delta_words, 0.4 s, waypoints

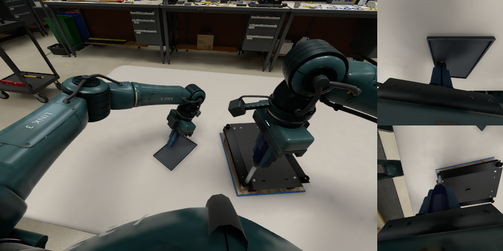R 170 304 205, 1 100 -1, -9 1 100, 29. L -68 477 382, -41 87 -28, 56 0 -83, 2. Base. Head 10 45. Camera 1255, 0 71 71, 100 0 0

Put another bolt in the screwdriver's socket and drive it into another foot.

R up 1 close 29 L down 1 tipaway 0 close 1
